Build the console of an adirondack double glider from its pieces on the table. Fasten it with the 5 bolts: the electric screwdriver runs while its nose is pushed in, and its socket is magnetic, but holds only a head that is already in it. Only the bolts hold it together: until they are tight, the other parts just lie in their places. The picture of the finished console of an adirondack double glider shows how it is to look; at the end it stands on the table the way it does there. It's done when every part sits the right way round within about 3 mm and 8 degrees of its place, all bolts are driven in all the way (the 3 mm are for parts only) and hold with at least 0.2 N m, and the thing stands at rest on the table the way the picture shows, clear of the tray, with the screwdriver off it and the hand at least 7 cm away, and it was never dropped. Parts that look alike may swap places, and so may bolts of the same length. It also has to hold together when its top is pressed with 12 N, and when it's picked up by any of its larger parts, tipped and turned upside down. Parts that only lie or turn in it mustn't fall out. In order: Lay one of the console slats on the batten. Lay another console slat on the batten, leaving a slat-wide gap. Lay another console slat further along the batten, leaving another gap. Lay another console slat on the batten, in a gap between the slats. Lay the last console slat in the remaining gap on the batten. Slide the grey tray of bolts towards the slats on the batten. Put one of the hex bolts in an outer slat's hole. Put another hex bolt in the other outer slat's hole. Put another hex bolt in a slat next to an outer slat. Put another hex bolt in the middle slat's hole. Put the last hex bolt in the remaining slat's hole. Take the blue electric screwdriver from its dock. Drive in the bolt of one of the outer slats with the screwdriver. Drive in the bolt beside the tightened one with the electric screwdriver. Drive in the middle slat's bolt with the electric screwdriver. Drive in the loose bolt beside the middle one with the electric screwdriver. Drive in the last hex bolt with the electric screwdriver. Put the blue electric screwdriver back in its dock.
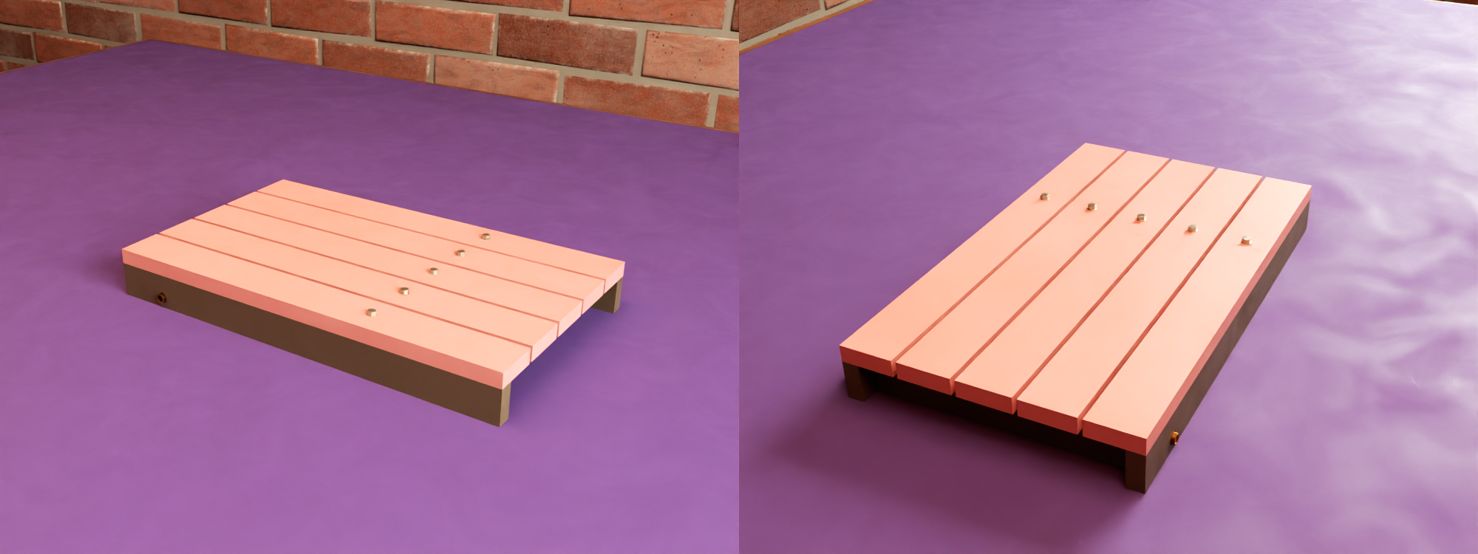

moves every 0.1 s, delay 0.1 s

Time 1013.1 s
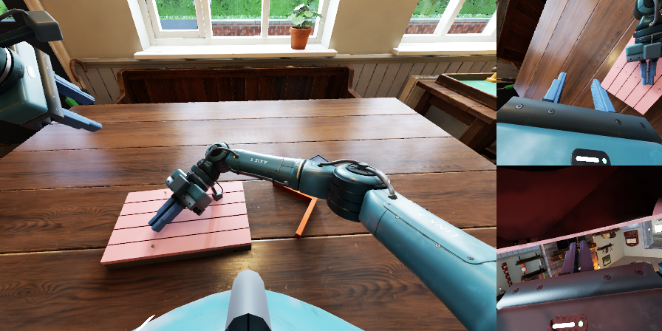C542 R448598309435537434571500430006e548566307 L426545337511576564538556426048e369536257 E500542

hold
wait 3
R500503500
R500501500
R501500500
R501498500
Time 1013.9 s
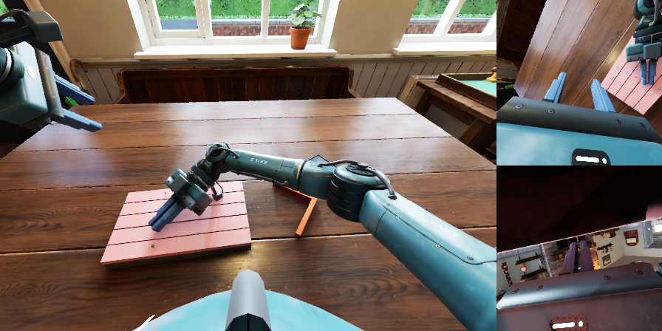C542 R448598309435537434571500430006e548566308 L426545337511576564538556426048e369536257 E500542

hold
hold
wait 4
R500501500
hold
R500502500
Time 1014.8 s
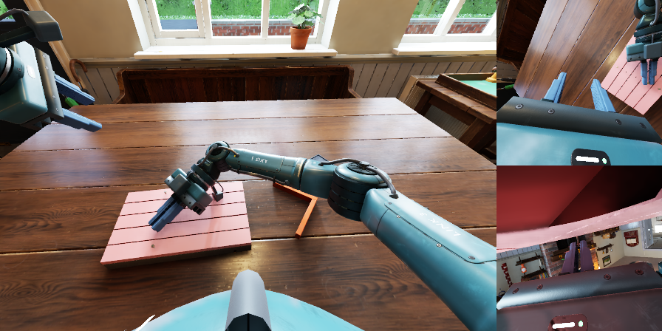C542 R448598308435538434571500430006e548566308 L426545337511576564538556426048e370536257 E500542

R500502500
R500502500
R500502500
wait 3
R500502499
hold
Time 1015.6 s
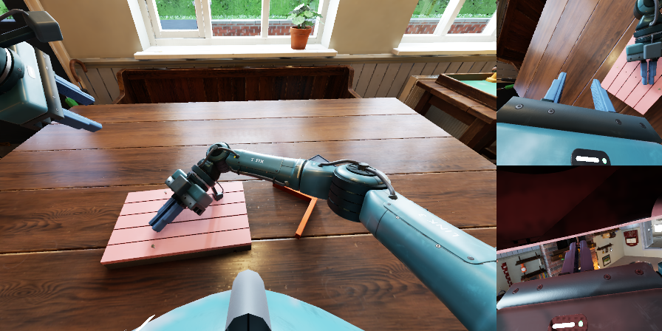C542 R448598309435537434571500430006e548566308 L426545337511576564538556426048e369536257 E500542

R499502500
R499502501
R500502501
R501502501
hold
